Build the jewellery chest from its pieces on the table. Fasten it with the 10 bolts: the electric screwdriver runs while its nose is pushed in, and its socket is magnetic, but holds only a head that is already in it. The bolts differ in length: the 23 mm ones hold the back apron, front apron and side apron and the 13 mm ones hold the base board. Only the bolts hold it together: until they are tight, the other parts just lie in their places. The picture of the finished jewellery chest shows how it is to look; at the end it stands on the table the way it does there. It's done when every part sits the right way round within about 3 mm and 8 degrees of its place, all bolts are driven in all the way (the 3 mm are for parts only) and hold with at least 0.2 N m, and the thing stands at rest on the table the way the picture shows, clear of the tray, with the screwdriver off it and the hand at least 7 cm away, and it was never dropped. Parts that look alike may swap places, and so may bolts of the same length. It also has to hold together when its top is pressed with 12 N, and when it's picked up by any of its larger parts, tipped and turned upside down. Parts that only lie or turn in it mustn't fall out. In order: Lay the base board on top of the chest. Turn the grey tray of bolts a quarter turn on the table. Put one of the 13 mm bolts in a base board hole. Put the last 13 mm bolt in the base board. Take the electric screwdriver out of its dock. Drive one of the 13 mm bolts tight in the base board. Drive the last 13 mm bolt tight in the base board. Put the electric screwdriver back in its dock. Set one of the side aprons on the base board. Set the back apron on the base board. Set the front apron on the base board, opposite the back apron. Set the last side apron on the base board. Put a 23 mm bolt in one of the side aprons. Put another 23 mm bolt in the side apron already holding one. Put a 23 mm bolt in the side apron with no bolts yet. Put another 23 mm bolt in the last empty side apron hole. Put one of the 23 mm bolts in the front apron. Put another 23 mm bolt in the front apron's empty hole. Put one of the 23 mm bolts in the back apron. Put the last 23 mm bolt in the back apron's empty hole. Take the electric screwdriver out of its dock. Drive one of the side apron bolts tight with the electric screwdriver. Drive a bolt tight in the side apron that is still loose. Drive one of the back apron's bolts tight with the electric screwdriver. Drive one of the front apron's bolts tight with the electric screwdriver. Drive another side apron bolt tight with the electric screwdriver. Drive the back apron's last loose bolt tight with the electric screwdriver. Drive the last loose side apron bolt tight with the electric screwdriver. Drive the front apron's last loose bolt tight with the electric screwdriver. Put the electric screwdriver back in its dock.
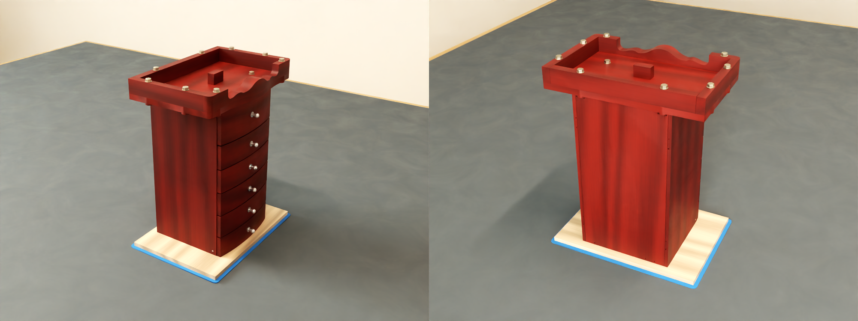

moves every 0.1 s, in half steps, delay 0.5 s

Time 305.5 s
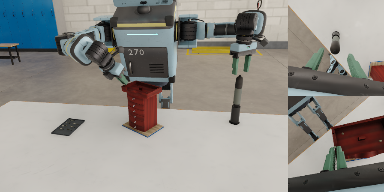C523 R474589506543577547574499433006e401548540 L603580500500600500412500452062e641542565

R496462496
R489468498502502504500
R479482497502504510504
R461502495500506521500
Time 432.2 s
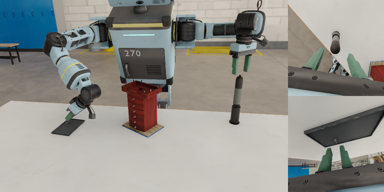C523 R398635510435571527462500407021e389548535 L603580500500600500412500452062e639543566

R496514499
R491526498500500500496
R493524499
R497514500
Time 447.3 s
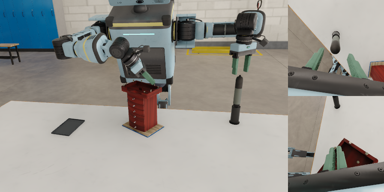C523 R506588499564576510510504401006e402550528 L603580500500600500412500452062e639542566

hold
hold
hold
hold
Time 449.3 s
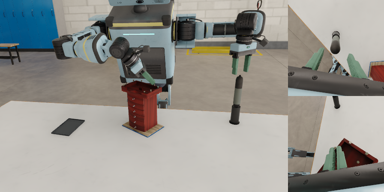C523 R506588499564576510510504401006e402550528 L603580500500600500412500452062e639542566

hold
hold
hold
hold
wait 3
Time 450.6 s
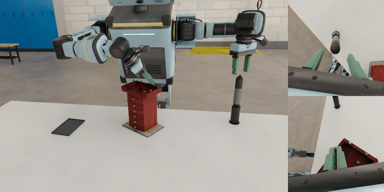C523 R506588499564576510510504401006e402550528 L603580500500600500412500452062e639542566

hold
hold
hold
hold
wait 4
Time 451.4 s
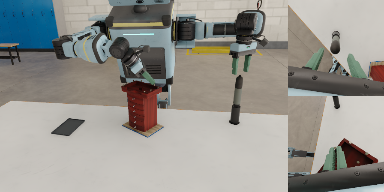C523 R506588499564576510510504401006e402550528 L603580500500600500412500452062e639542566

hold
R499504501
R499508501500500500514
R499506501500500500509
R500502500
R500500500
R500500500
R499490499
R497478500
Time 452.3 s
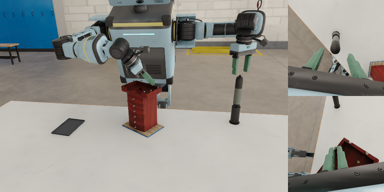C523 R506589499564576510510504401015e402551529 L603580500500600500412500452062e639542566

R496470499
R491468498
R494470497
R497474500
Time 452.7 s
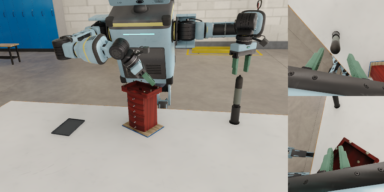C523 R506589499564576510510504401015e402551529 L603580500500600500412500452062e639542566

R500482500
hold
R500500500
hold
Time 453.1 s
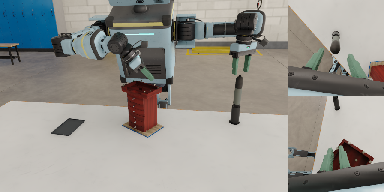C523 R505582499564576509510504401015e401548529 L603580500500600500412500452062e639542566

hold
hold
R498500496 L498500496 B498500500
R495500490 L495500490 B495501500
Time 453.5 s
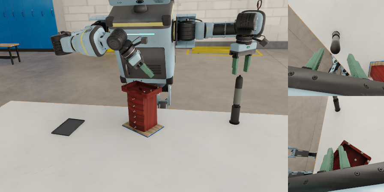C523 R505579499564576509510504401015e401546529 L603580500500600500412500452062e639542566

R494500486 L494500486 B492502500
R491500483 L491500483 B490503500
R490500481 L489500479 B488503500
R489500477 L489500477 B487504500
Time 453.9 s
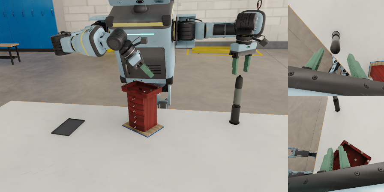C523 R504579499564576510510504401015e401546529 L603580500500600500412500452062e639542566

R489500477 L488500478 B488504500
R489500479 L490500481 B489503500
R492500482 L492500482 B490502500
R494500486 L492500485 B492502500
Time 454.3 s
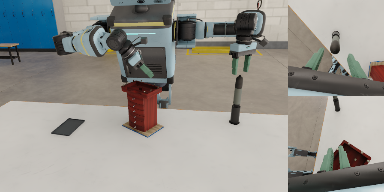C523 R504580499564576510510504401015e402546531 L603580500500600500412500452062e640542566

R495498493 L494500492 B495501500
R498500496 L498500496
hold
hold
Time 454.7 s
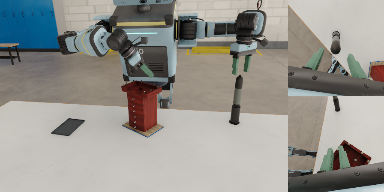C523 R505580499564576510510504401015e405547536 L603580500500600500412500452062e641541565

hold
L501500501
hold
hold
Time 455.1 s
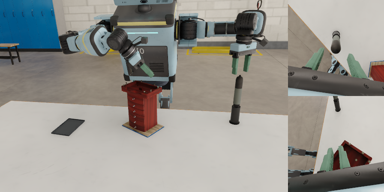C523 R505579499564576510510504401015e407547538 L603580500500600500412500452062e641541565

hold
hold
hold
hold
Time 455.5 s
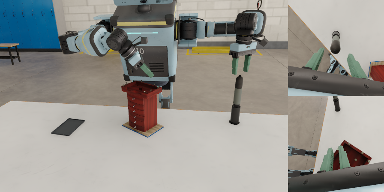C523 R505579499564576510510504401015e407547538 L603580500500600500412500452062e641541565

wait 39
L500500500500500500496
L501510499
L503526497499500501493
L503542497
L503552500
L501554501
L501550501
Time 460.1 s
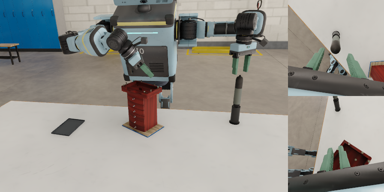C523 R505579499564576510510504401015e407547538 L603580500500600500412500452058e641541565

L500540503
L499530501
L499520501
hold
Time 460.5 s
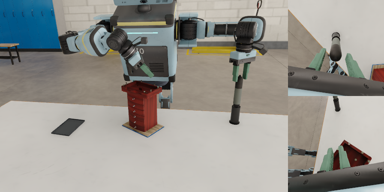C523 R505579499564576510510504401015e407547538 L604590500499600500412499452052e642542567

hold
L500500500499500501460
L500500500500500500460
L500500500500500500460
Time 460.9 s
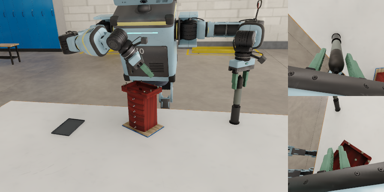C523 R505579499564576510510504401015e407547538 L604599500499600500412499452052e642543567

L500500500500500500490
L500500500500500500490
L500500500500500500490
hold
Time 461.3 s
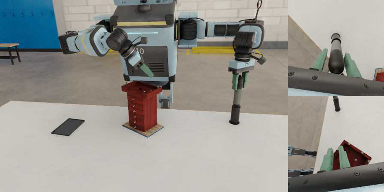C523 R505579499564576510510504401015e407547538 L603599500499600499412498452037e642543568

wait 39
R490498499500498500500 L501488499
R473494500499494501497 L503472497
R450488501497486503507 L501450499
R429482504497480503500 L499432499
R412478502497474503500 L499424499
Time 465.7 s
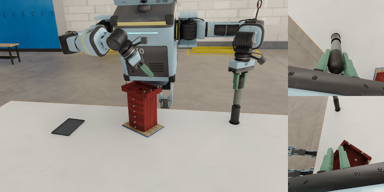C523 R505579499564576510510504401015e407547538 L603599500498600499412498452032e642543568

R405476501499470504497 L500424500
R404474502500470503505 L496434502
R405472504499468501507 L490446505
R402472504499468501500 L469454507
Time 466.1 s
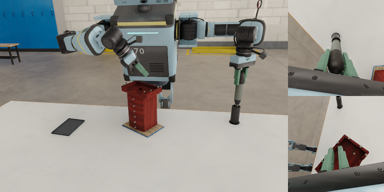C523 R497578499562577513517503402012e404546540 L604591500498600499412498452032e642542568

R401472502500468500500 L441456509
R401474502501468499500 L421458513
R401478502500470497495 L413460513e478482450
R407480502501470496500e489470509 L410462513
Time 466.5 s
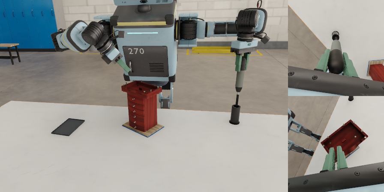C523 R476572499556579525538502408005e396544543 L603576500498600499412498452032e641541565

R417480503503474497500e495460506 L409464512e469480442
R435488501501480499500e499468504 L409468512500500503500
R457482499499486499500e502466504 L406462512
R477500501 L406470515
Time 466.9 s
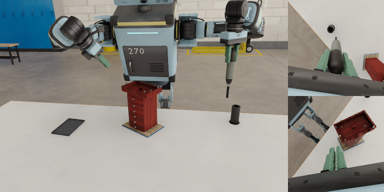C523 R454566500550578538559501419000e392542546 L590567502499600499412498452032e639540558

L404466513e443466438
R499500499 L402466514e439450448
Re501498499 L403468515e437438457
L403472515e433440461
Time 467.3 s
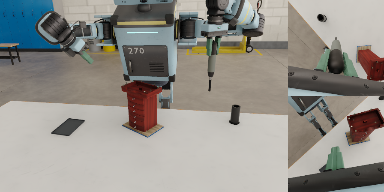C523 R438562500545577546572499431000e391534548 L569559505498600499412497452032e631535546

L407474513
L406462512e422454464
L403472515
L402476514
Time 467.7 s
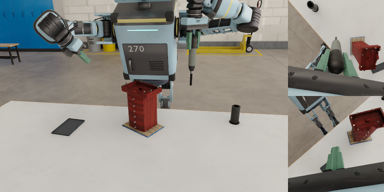C523 R436561500544577547573499432000e391531548 L547552508497600498412497452032e619527532

L400474512499500501500e410464478
L399476514
L400476515499500501500
L406478515
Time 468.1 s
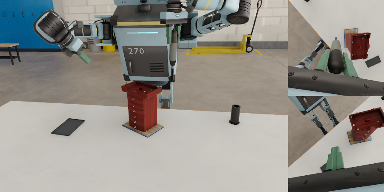C523 R436562500544577547573500432000e391532548 L526546511498600499412497452032e603516523

L410484516e418476501
R500500500 L427496515
L450506511
L475518507
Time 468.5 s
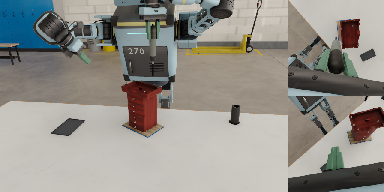C523 R436562500544577547573500432000e391533547 L504541514497600498412497452032e582508517

L493524502
L500518500
hold
hold
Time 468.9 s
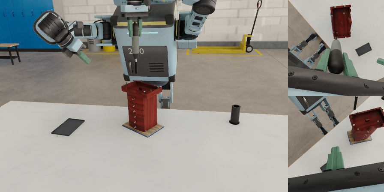C523 R436562500544577547573500432000e391533548 L486539517497600498412496452032e563504517

hold
hold
hold
hold
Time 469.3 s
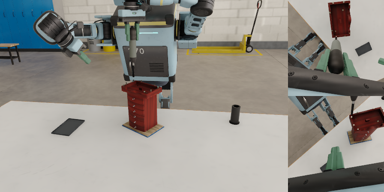C523 R436562500544577547573500432000e391533548 L484543517497600498412496452032e561506516

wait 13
R504502501e500492500 L500500500
R517508505e500486503 L497504500
R533514511 L497506500
R552522514 L500506500
R566532519e504510496 L501508501
R575530522
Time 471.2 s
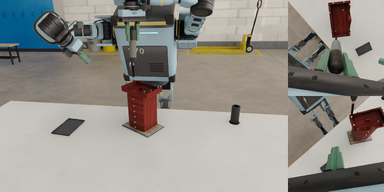C523 R436562500544577547573500432000e391533548 L484543517497600498412496452032e561506516

R579532523 L500498500
R582536523
R582538523
R580544521
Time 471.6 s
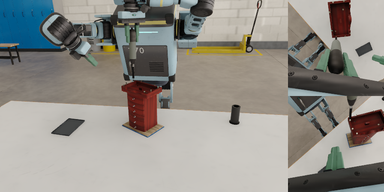C523 R445566503544577547573500432000e391532548 L484545517497600498412496452032e561506516

R573548520
R559548515500498500500
R542546511
R523536504
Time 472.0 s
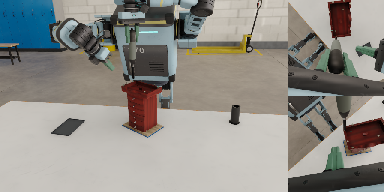C523 R463573508543577547573500432000e394535546 L483545517497600498412496452032e561506515

R507528501
R503522500
R501516501
R500508500
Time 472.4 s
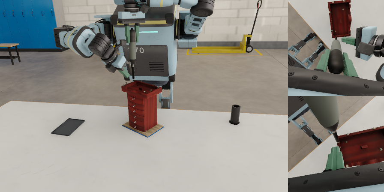C523 R477584512543577548574500433000e400540542 L484545517497600498412496452032e561506515

hold
R500504500500500500500
hold
hold
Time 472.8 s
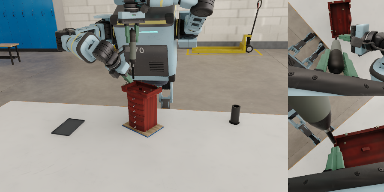C523 R479590512543577548574500433000e401543541 L483545517497600498412496452032e561506515

hold
hold
hold
hold
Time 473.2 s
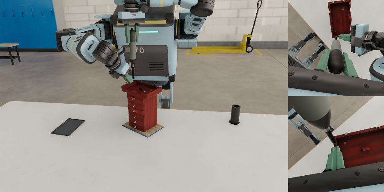C523 R479590512543576548574500433000e401544541 L483545517497600498412496452032e561506515

hold
L500500500
L500506500
L500510497
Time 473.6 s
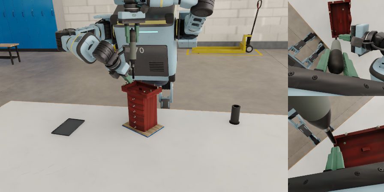C523 R479590512543576548574500433000e401544541 L483545517497600498412496452032e561506515

L500512497
L500512500
L500514500
L500510500
hold
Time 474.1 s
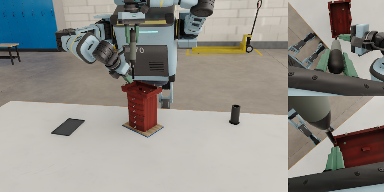C523 R479590512543576548574500433000e401544541 L483546517497600498412496452032e561506515

L500510500
hold
L500510500
L500510500
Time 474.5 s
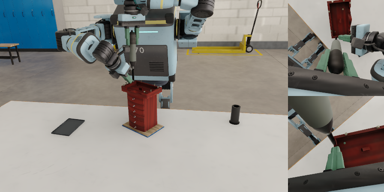C523 R479590512543577548574500433000e401544541 L483548517496600497412496452032e561507515

hold
L500510500
hold
hold
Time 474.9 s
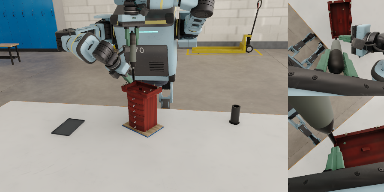C523 R480590512543576548574500433000e401544541 L483548517497600497412496452032e561507515

hold
hold
hold
Le485564475
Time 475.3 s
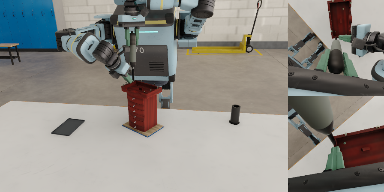C523 R479590512543577548574500433000e401544541 L483549517496600498412496452032e561508515

hold
L498512496
hold
L499510499
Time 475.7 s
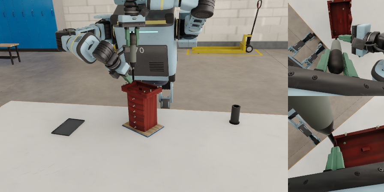C523 R479590512543577548574500433000e401544541 L483549517496600498412496452032e561508515

hold
L500512497
hold
L500510497
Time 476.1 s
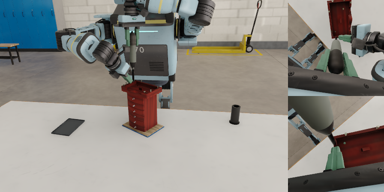C523 R480590512543576548574500433000e402543541 L483549517496600498412496452032e559516512

hold
L499510499
hold
hold
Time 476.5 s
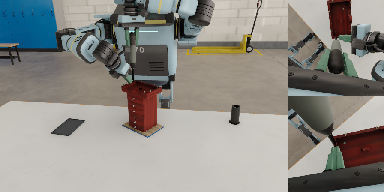C523 R480590512543577548574500433000e402543541 L483549517497600498412496452032e559516512

L500510497
hold
L500510497
hold
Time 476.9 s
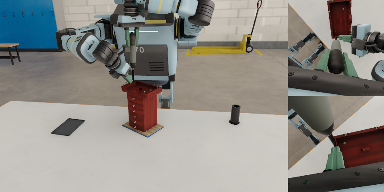C523 R480590512543577548574500433000e402543541 L483549517497600498412496452032e559516512

L499510499
hold
L499512499
hold
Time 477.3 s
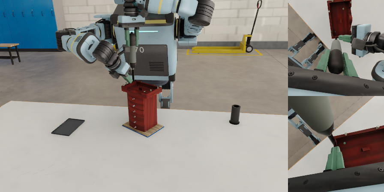C523 R480590512543577548574500433000e402543541 L483549517497600498412496452032e559516512

L500510497
hold
hold
L499510499
